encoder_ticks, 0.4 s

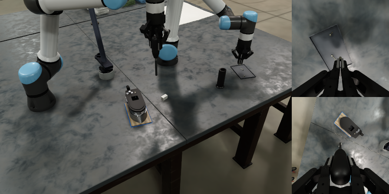R joints 43 21 63 83 90 108, 433 114 366, -1 -1 -100, -91 -42 1, 35. L joints -57 9 125 133 90 81, 418 720 72, 0 -1 -100, -67 -75 1, 2. Camera 1306 -400 865, -70 36 -62, 49 87 -5
2539,2282,2760,2987,3069,3280,35,1401,2147,3468,3560,3071,2975,2

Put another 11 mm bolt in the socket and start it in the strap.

2539,2282,2759,2986,3069,3280,0,1451,2062,3385,3302,3066,2934,0
